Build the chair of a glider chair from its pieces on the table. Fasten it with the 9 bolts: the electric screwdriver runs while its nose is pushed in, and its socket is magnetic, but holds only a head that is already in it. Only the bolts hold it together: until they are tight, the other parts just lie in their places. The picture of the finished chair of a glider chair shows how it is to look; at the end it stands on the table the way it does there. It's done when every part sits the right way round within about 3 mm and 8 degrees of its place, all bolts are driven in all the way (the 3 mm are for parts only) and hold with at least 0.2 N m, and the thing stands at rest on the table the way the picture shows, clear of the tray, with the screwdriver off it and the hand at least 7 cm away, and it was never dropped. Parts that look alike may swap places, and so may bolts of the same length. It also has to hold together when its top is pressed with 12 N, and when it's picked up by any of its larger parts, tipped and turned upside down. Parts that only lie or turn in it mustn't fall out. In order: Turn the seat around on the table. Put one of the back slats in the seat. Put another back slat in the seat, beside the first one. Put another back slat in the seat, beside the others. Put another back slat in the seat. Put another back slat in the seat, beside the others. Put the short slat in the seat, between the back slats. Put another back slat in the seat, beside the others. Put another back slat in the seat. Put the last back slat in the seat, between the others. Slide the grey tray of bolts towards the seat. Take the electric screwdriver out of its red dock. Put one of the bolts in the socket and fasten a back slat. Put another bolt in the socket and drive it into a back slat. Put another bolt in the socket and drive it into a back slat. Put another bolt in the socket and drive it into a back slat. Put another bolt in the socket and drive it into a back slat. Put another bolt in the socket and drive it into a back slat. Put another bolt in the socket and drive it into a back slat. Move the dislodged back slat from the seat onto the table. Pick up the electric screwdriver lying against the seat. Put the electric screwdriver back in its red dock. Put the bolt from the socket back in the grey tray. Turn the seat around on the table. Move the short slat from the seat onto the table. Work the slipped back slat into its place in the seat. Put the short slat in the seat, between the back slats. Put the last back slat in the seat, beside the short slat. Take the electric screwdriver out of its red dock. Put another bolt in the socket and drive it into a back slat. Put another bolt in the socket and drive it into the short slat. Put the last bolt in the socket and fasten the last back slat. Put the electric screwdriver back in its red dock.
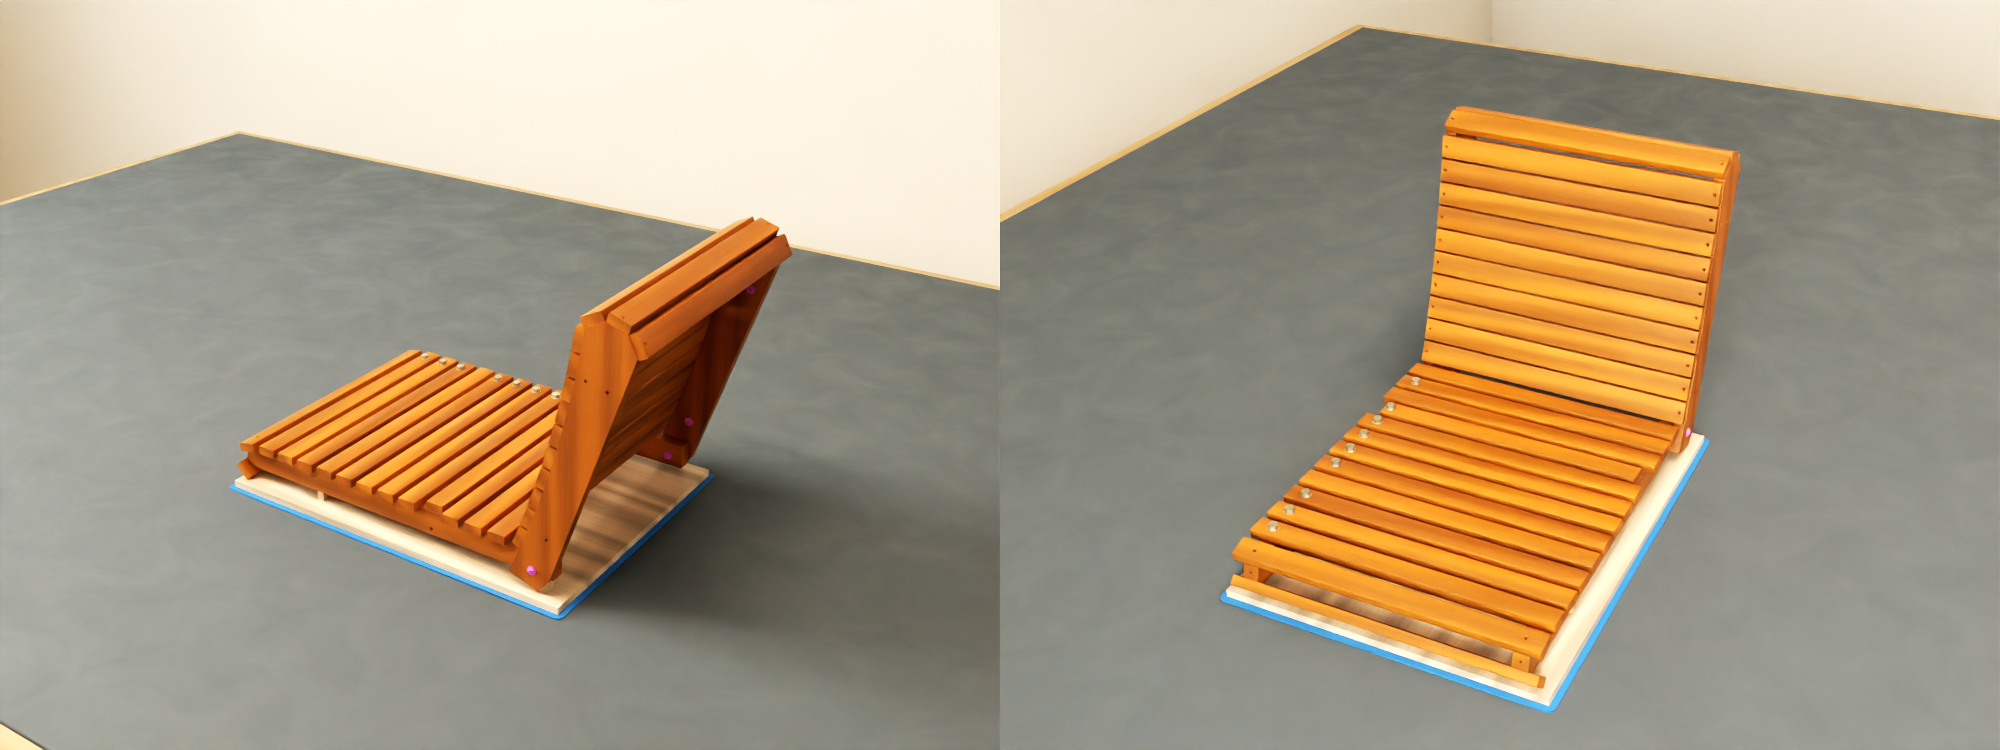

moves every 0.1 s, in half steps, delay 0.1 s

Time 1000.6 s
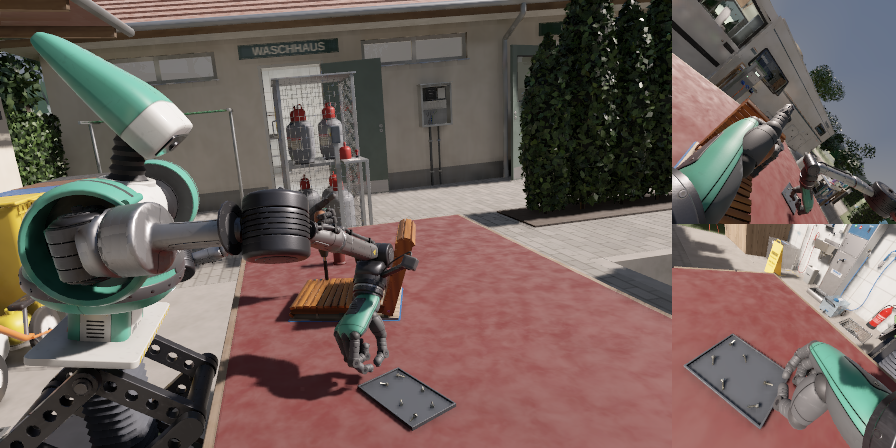C513 R510615438521595477428500431000t518536606i518559608m507544574r490540566l479539560e478536404 L488565540512492401402512487000t567405579i522454580m505457578r489464574l471457575e377594572

hold
hold
hold
hold
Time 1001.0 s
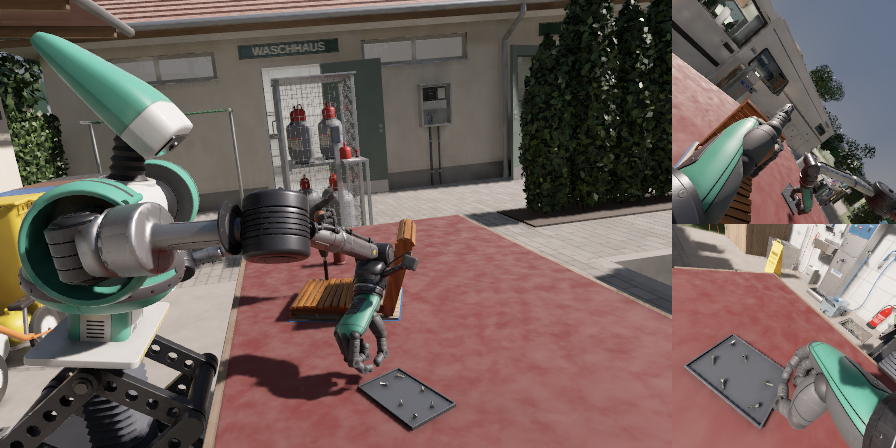C513 R510615438521595477428500431000t518536606i518559608m507544574r490540566l479539560e478536404 L488565540512492401402512487000t567405579i522454580m505457578r489464574l472457575e377594572

hold
hold
hold
hold
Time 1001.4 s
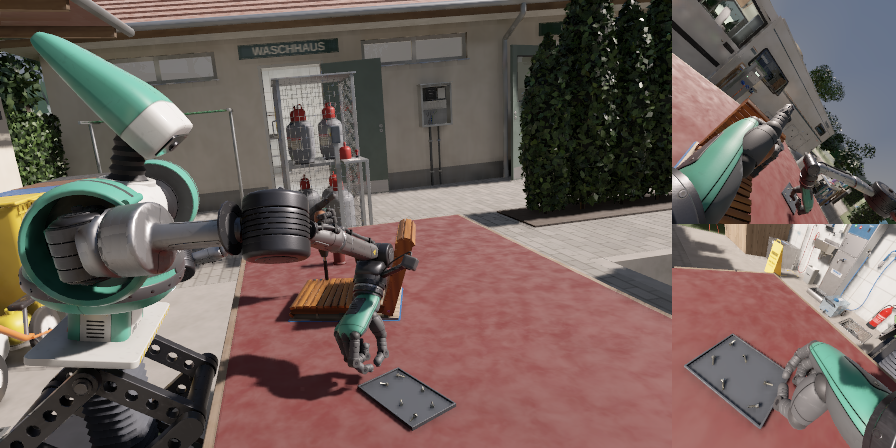C513 R510615438521595477428500431000t518536606i518559608m507544574r490540566l479539560e478536404 L488565540512492401402512487000t567405579i522454580m505457578r489464574l472457575e377594572

hold
hold
hold
hold
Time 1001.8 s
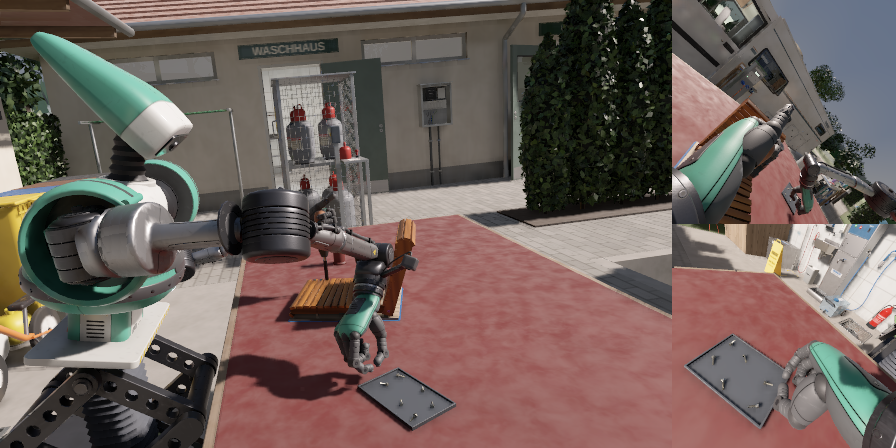C513 R510615438521595477428500431000t518536606i518559608m507544574r490540566l479539560e478536404 L488565540512492401402512487000t567405579i522454580m505457578r489464574l472457575e377594572

hold
hold
hold
hold
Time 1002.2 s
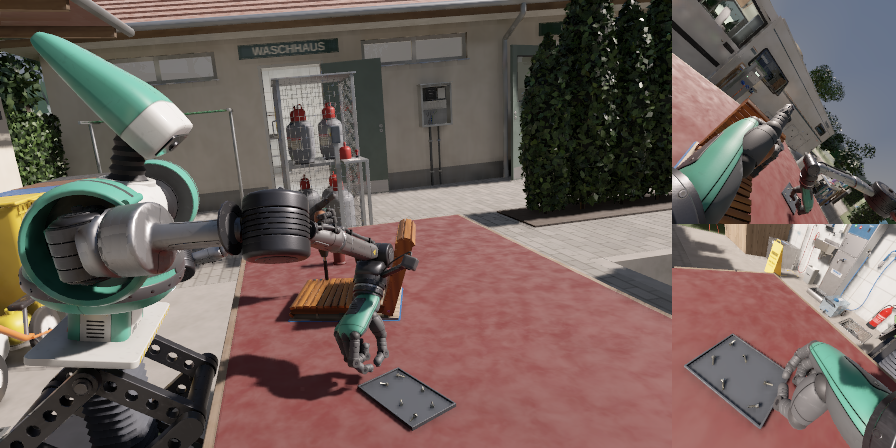C513 R510615438521595477428500431000t518536606i518559608m507544574r490540566l479539560e478536404 L488565540512492401402512487000t567405579i522454580m505457578r489464574l472457575e377594572

hold
hold
hold
hold
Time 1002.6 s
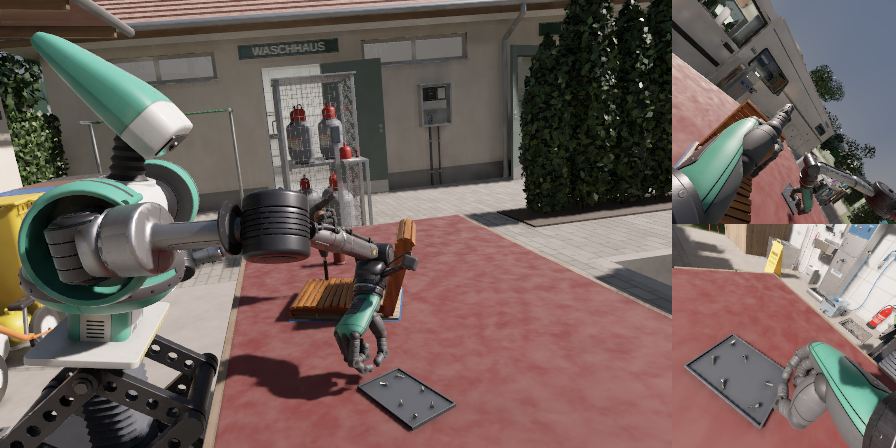C513 R510615438521595477428500431000t518536606i518559608m507544574r490540566l479539560e478536404 L488565540512492401402512487000t567405579i522454580m505457578r489464574l472457575e377594572

hold
hold
hold
hold
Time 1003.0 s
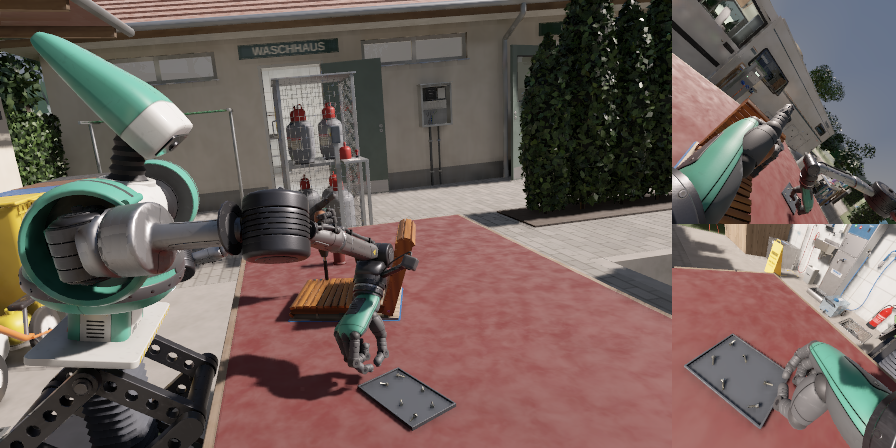C513 R510615438521595477428500431000t518536606i518559608m507544574r490540566l479539560e478536404 L488565540512492401402512487000t567405579i522454580m505457578r489464574l471457575e377594572

hold
hold
hold
hold
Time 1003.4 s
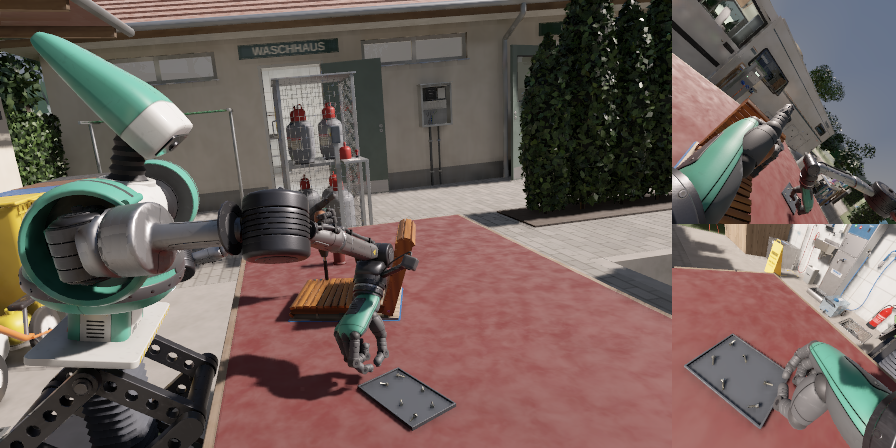C513 R510615438521595477428500431000t518536606i518559608m507544574r490540566l479539560e478536404 L488565540512492401402512487000t567405579i522454580m505457578r489464574l471457575e377594572

hold
hold
hold
hold
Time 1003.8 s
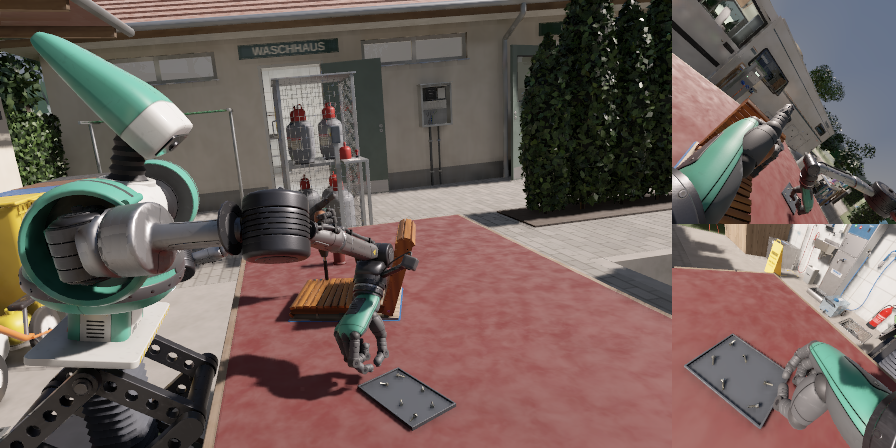C513 R510615438521595477428500431000t518536606i518559608m507544574r490540566l479539560e478536404 L488565540512492401402512487000t567405579i522454580m505457578r489464574l471457575e377594572

hold
hold
hold
hold
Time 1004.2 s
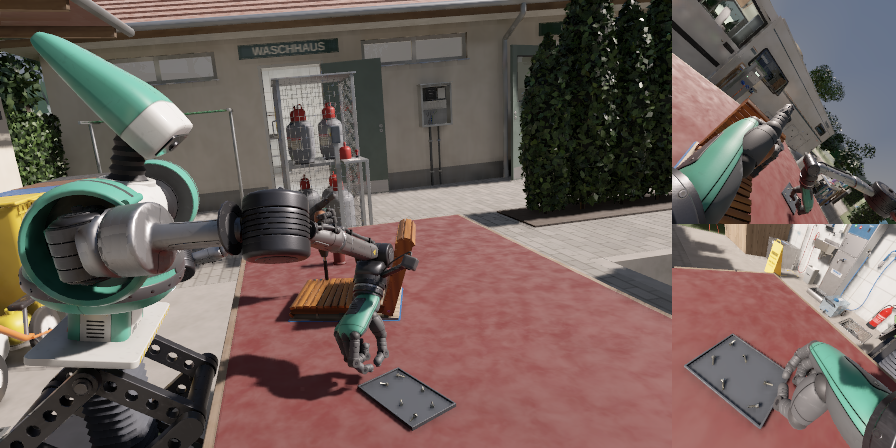C513 R510615438521595477428500431000t518536606i518559608m507544574r490540566l479539560e478536404 L488565540512492401402512487000t567405579i522454580m505457578r489464574l471457575e377594572

hold
hold
hold
hold
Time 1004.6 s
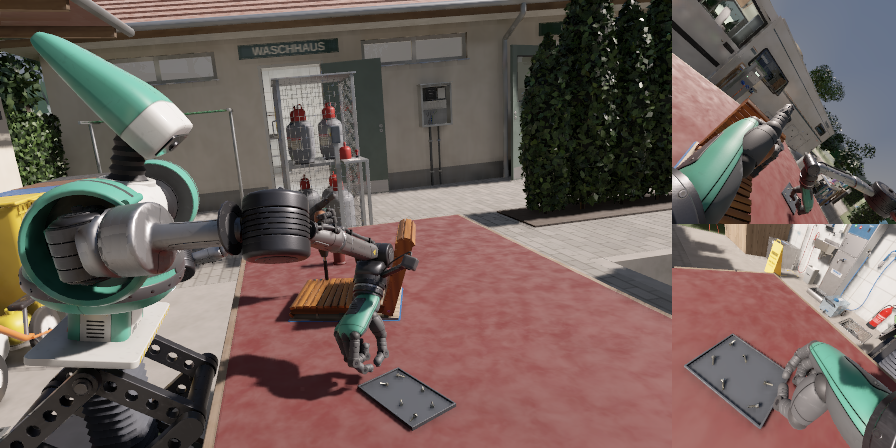C513 R510615438521595477428500431000t518536606i518559608m507544574r490540566l479539560e478536404 L488565540512492401402512487000t567405579i522454580m505457578r489464574l472457575e377594572

hold
hold
hold
R505504496 L500494500499500502500
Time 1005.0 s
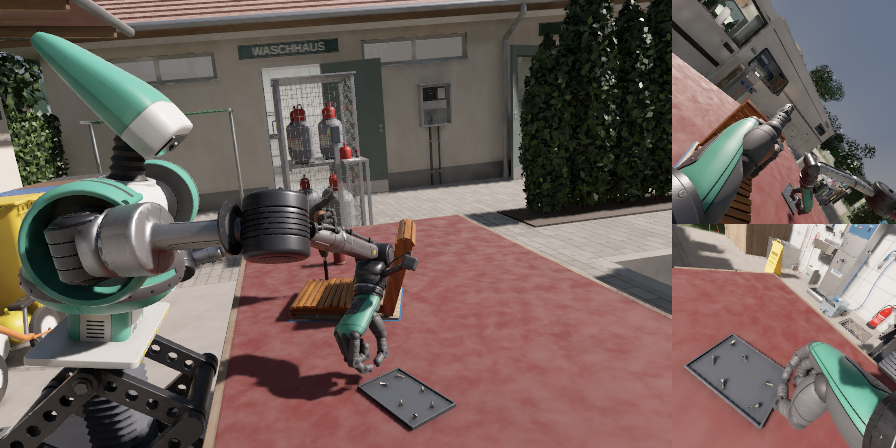C513 R510615438521595477428500431000t518536606i518559608m507544574r490540566l479539560e478536404 L488565540512492401402512487000t567405579i522454580m505457578r489464574l472457575e377594572

R507506493 L499480502
R509508489 L499464502500500500500
R509508489 L500446500e505480522
R508512488 L498454499
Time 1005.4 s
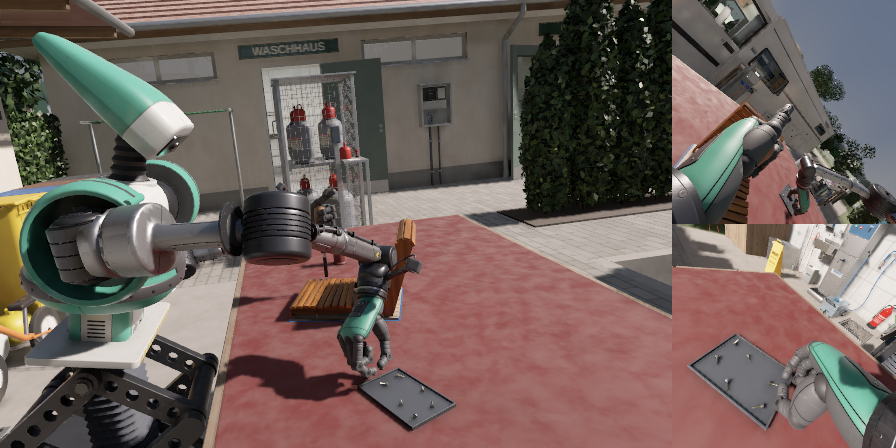C513 R512616436521595477428500431000t518536606i518559608m507544574r490540566l479539560e478537404 L488560540512492401402512487000t567405579i522454580m505457578r489464574l471457575e378592575

R507516490 L498470499
R504518493
R502514497 L500494500
hold
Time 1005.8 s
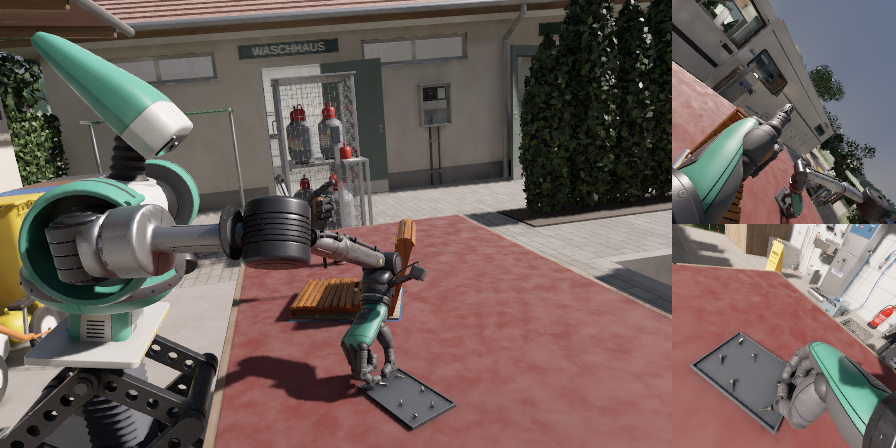C513 R513619435521595477428499431000t518536606i518559608m507544574r490540566l479539560e478539404 L488556540512492401402512487000t567405579i522454580m505457578r489464574l471457575e378590576

R500502500
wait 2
R498500499
L498498499502500501500
hold
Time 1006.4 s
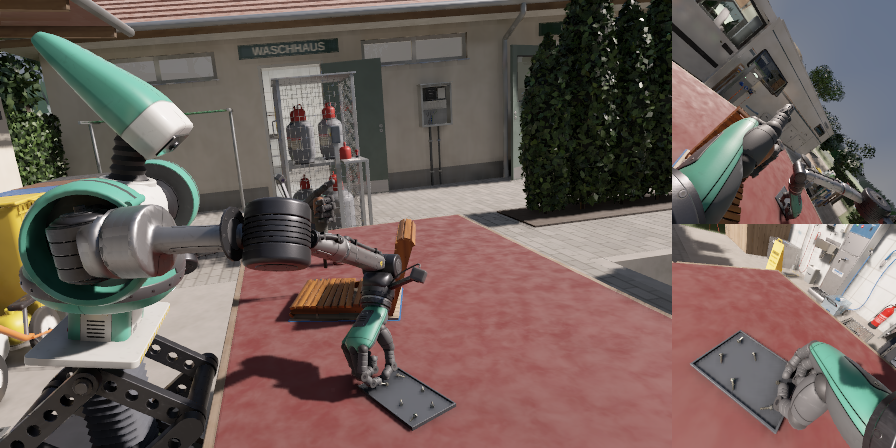C513 R513620435521595477428500431000t518536606i518559608m507544574r490540566l479539560e478539404 L488556540512492401402512487000t567405579i522454580m505457578r489464574l471457575e378590576

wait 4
R500500500
R500504500
R500506500
R498506499
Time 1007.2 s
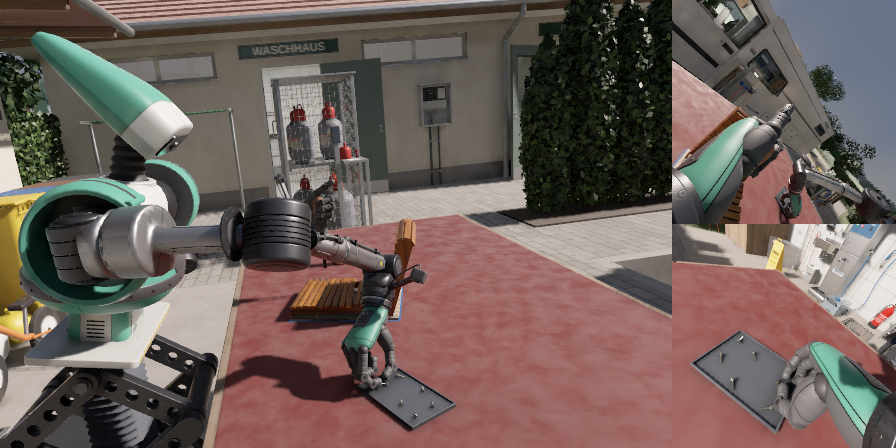C513 R513620435521595477428500431000t518536606i518559608m507544574r490540566l479539560e478539404 L488556540512492401402512487000t567405579i522454580m505457578r489464574l471457575e378590576

R498506499
R498506499
hold
R500498500
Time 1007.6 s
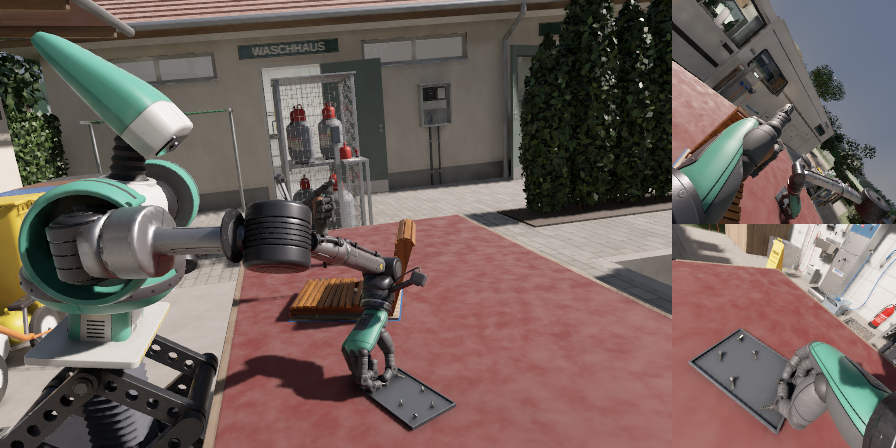C513 R513621434521595477428500431000t518536606i518558608m507544574r490540566l479539560e478540404 L488556540512492401402512487000t567405579i522454580m505457578r489464574l471457575e378590576

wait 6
R498502499
R498504499t500501500i500498499
hold
Rt500503498i501496498m500500498r500500498l500500498
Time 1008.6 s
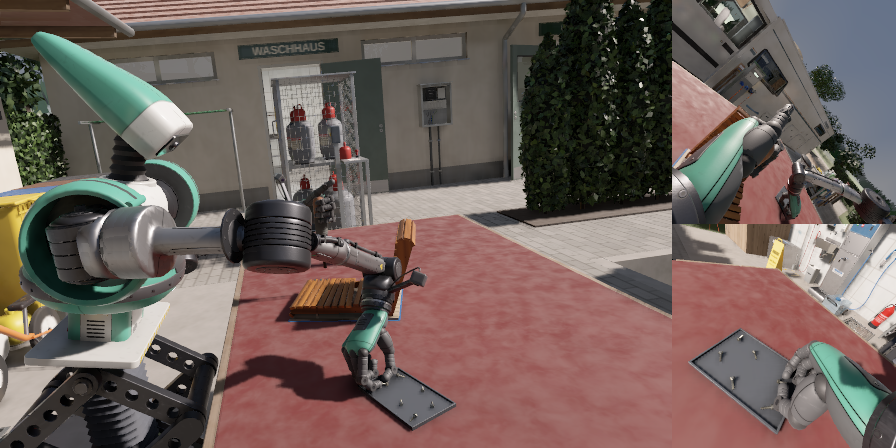C513 R513621434521595477428500431000t518537606i518558608m507544574r490540566l479539560e478540404 L488556540512492401402512487000t567405579i522454580m505457578r489464574l471457575e378590576

Rt500505497i501494497m500500497r500500497l501500497
R500502500m500500497
Rm500500497r500500497l501501497
Rt500503499m500500497r500500497
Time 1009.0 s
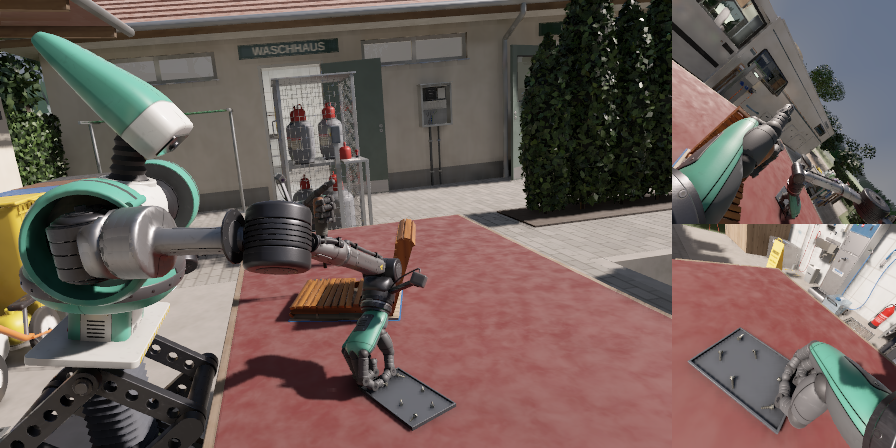C513 R513622435521595477428500431000t518540604i519554606m507544571r490540563l479539557e478540404 L488556540512492401402511487000t567405579i522454580m505457578r489464574l471457575e378590576

Ri500497499m500500497l500500498
Rm500500497r500500497l500500498
Ri501496499m500500497l500500498
R498498499t501504499m500500497r500501497l500501498
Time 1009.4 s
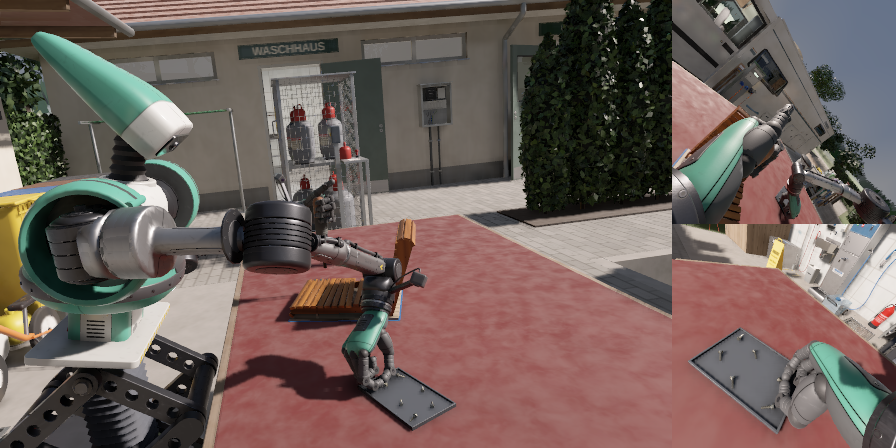C513 R513622435521595477428500431000t518540604i519554606m507544567r490540560l479540554e478540404 L488556540512492401402512487000t567405579i522454580m505457578r489464574l471457575e378590576

R500492500m500500497l500501498
R500488500m500500497r500501498
R500484500t500505498i500495498m500501498r500501498l500501498
R498484499
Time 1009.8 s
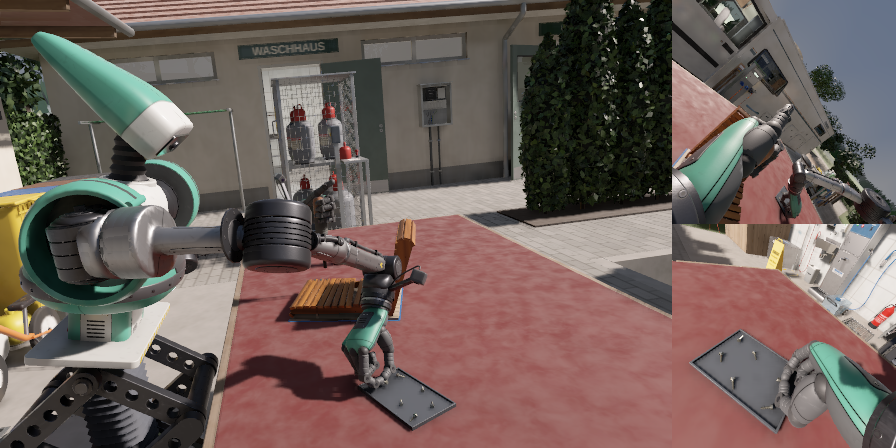C513 R513620435521595477428500431000t518540605i520553607m507544564r490541557l479541552e478540404 L488556540512492401402511487000t567405579i522454580m505457578r489464574l471457575e378590576

R498482499r499501499
R500484500i501495497r499502499
R500490500t501505497
hold
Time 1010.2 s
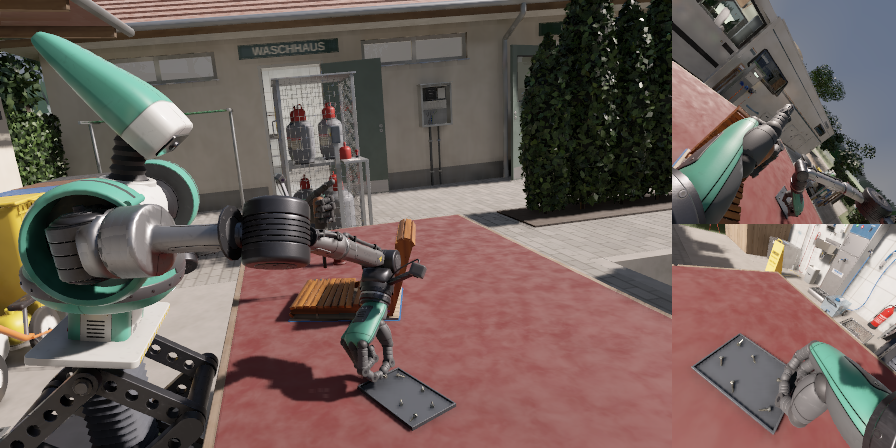C513 R513617435521595477428500431000t517540605i519553607m507545563r490543556l478542551e478538403 L488556540512492401402512487000t567405579i522454580m505457578r489464574l471457575e378590576

hold
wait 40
Rt501505498
hold
hold
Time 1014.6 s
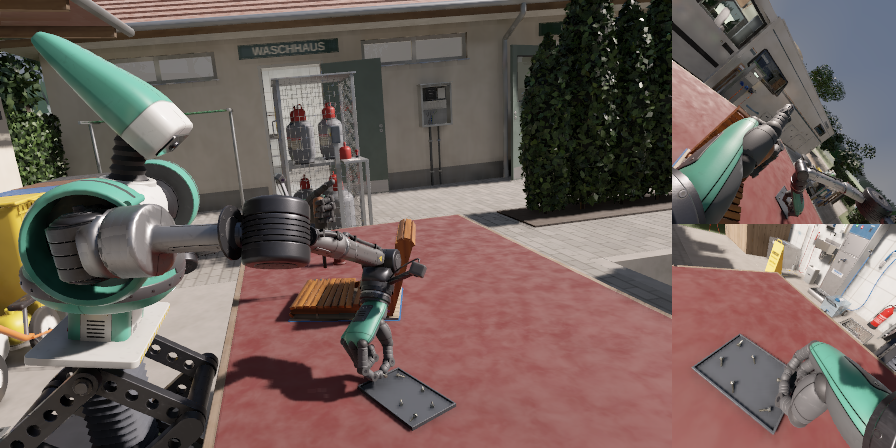C513 R513617435521595477428500431000t518540605i519553607m507545563r490543556l478542551e478538403 L488556540512492401402511487000t567405579i522454580m505457578r489464574l471457575e378590576

hold
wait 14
R500496500t501507496i501493495r500500501l500500501 L499496497
R500482500501504498500t502513492i503488491m500500501 L502488494
R501470503504512498500t503516489i504485488 L505480489500500500500
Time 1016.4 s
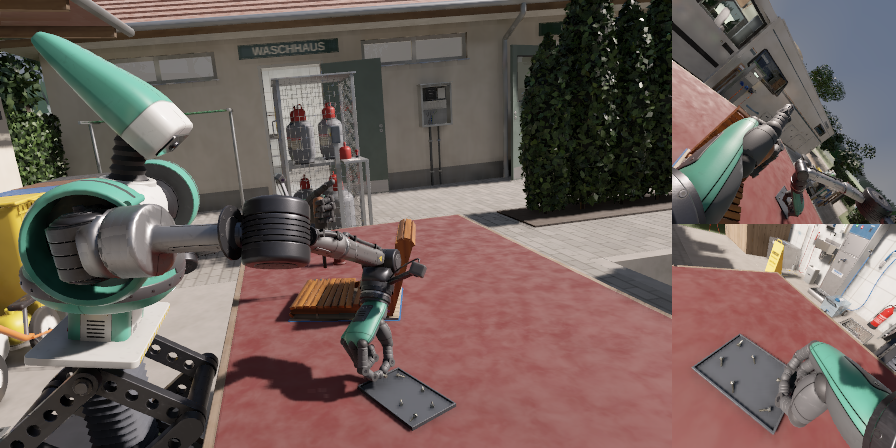C513 R513617435521595477428500431000t518540606i519553607m507545563r490543556l478542551e478538403 L488556540512492401402511487000t567405579i522454580m505457578r489464574l471457575e378590576

R501466506509526494500 L511476479497502501500
R501470510511540490500t503517489i504484488m500500499r500500499 L517478466
R505474510513552487500e497492483 L522476455494502501500
R507476512515560488500l500500499 L525474447493502500500
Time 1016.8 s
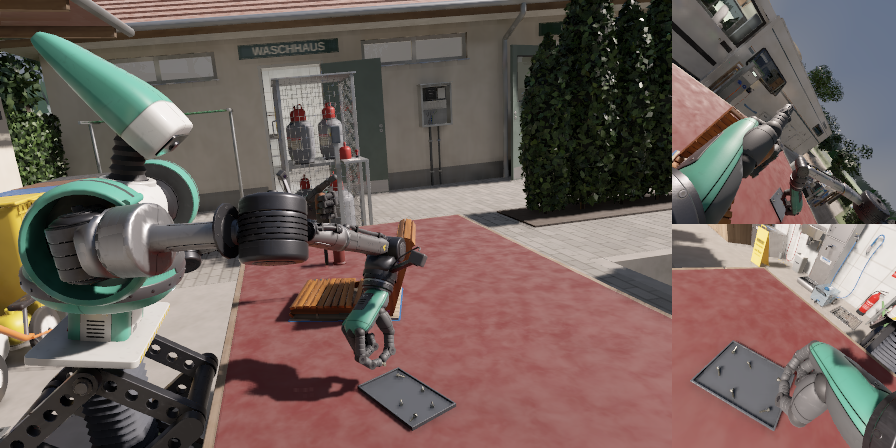C513 R513611436522595478418506443000t518541606i519553607m507545564r490543557l478542551e478536401 L490552536511490401401511488000t567405579i522454579m505457578r489464574l471457575e381589578

R507478514514564493500 L529472440492502502500
R506478513512566496500 L533470435492502502500
R508480513508568498500e498502492 L532470433492502502500
R508480513507568500500 L533470431492502502500
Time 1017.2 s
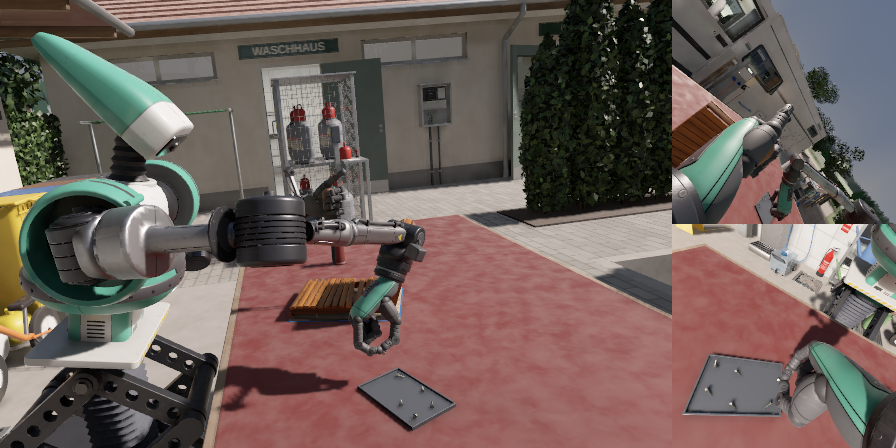C513 R514607439518596478402515484000t518541606i519553607m507545563r490543556l478542551e477537398 L496547525509484402401510490000t567405579i522454579m505457578r489464574l471457575e389588579

R508482513507566504500 L535470432492502502500
R508482513505566508500 L537470433492502502500
R510482511502566511500e499506502 L534470434492502502500e562486497
R511480512500566514500 L535470432492502502500e564484494
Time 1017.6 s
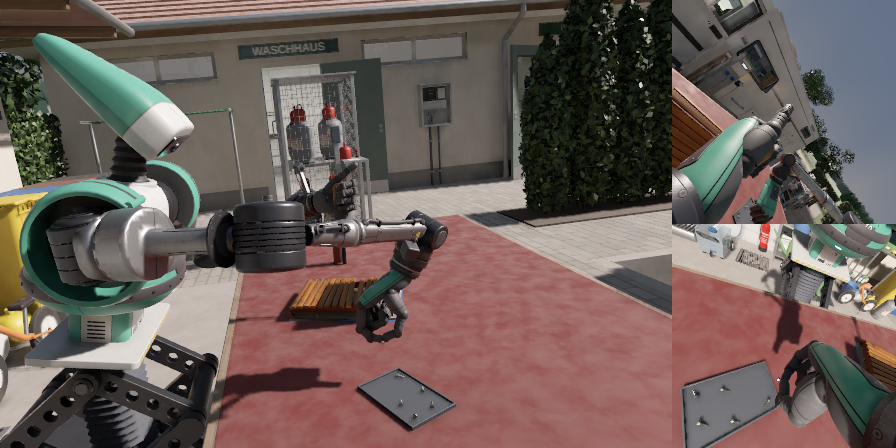C513 R516603441505597476406512530000t518541606i519553607m507545563r490543556l478542551e477538396 L503541511506477403401508492000t567405579i522454579m505457578r489464574l471457575e401588580

R510482511501564517500 L535468432492502502500m500500496e566482491
R508484513500564519500 L535472432492502502500e567482489
R510484511497564522500 L535472432492502502500e566480486
R510482511498562525500 L535474432492504502500e566478483
